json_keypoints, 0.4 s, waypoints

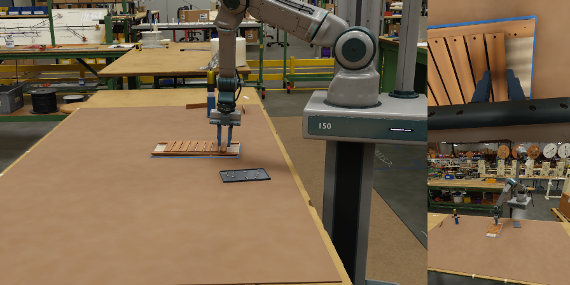R -135 -447 31, 1 -6 -100, -22 97 -7, 24. Base. Camera 1535 27 547, -92 -28 -28, -29 96 -2
{"arm": {"points": [-137.0, -438.8, 150.8, -130.7, -468.2, 32.6, -140.3, -424.9, 29.6]}, "base": [0.0, 0.0, 0.000]}

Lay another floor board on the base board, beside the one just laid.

{"arm": {"points": [-136.6, -438.6, 150.6, -128.6, -475.2, 32.8, -141.5, -417.3, 28.9]}, "base": [-0.1, 0.0, 0.000]}
